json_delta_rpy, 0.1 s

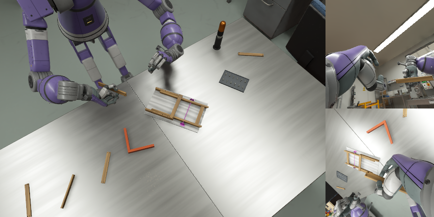R 492 -73 261, -13 97 -21, 24 -18 -96, 6, tips 18 32 106, 18 62 108, 6 45 63, -10 43 56. L 487 86 280, 30 -95 -12, -25 5 -97, 19, tips 17 -23 106, 17 -71 107, 6 -44 74, -10 -41 66. Base. Camera 1043 -176 1100, -39 23 -89, 55 83 -3

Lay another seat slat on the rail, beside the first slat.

{"right": {"position": {"x": 3.9, "y": 19.3, "z": 6.2}, "rotation": {"roll": 2.3, "pitch": 2.6, "yaw": -1.9}, "grip": 0.00}, "left": {"position": {"x": -4.5, "y": -5.2, "z": 7.1}, "rotation": {"roll": -0.9, "pitch": -3.1, "yaw": -2.7}, "grip": 0.19}}
